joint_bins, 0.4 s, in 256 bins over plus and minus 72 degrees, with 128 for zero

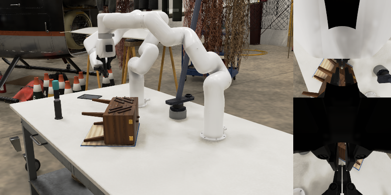R joints -13 -37 -16 156 41 85 58, 312 -271 257, 7 81 -58, 100 -9 0, 2. L joints 69 35 -5 56 3 89 150, 314 -246 306, 0 0 -100, -100 8 0, 12. Camera 1191 1366 635, -56 -78 -27, -81 58 -2

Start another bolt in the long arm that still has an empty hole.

128 128 128 128 128 128 128 0 128 121 128 143 128 120 127 35
